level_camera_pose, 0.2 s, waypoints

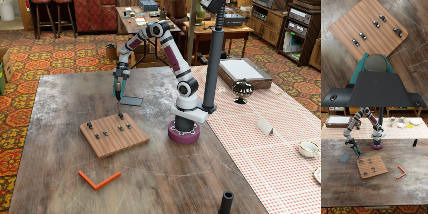R -207 769 1362, -14 87 -47, -96 0 28, 32. Camera 932, 2 52 85, 100 -3 0
R448692591486587453404500528032

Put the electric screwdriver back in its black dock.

R448692591486587453404500528000
